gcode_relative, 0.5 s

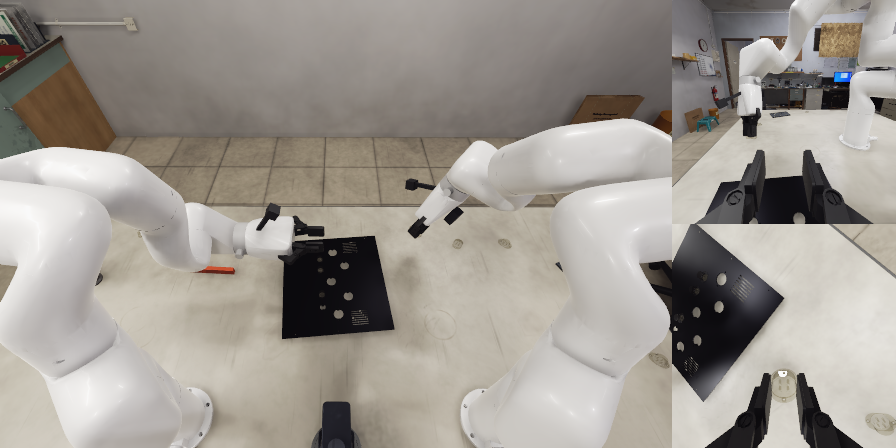R 507 -230 122, 0 37 -93, 70 -67 -26, 26. L 389 54 216, -1 -100 0, -100 1 0, 39. Camera -82 0 806, 66 0 -75, 0 -100 0

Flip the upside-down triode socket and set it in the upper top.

T1 G91 G1 X-28.9 Y40.7 Z26.0 A11.5 B19.6 C-26.1 S15.5
T2 G91 G1 X0.7 Y-1.3 Z-0.1
